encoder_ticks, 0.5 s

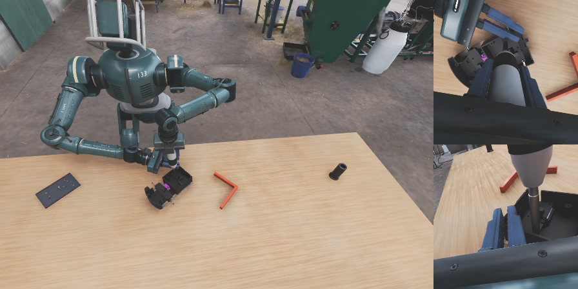R joints 70 17 -101 95 -42 -7 -68, 439 181 67, 25 95 -21, 97 -25 0, 7. L joints 105 40 -95 97 -78 92 -123, 472 170 173, 0 0 -100, 1 100 0, 37. Torso joints 284. Base. Camera 1007 230 863, -64 15 -75, 16 99 6
2845,2238,896,3126,1573,1963,1278,7,3242,2500,962,3154,1157,3100,645,37,284,0,0,2048

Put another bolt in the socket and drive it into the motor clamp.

2847,2237,890,3123,1575,1966,1278,9,3253,2497,971,3143,1169,3118,639,0,284,0,0,2048
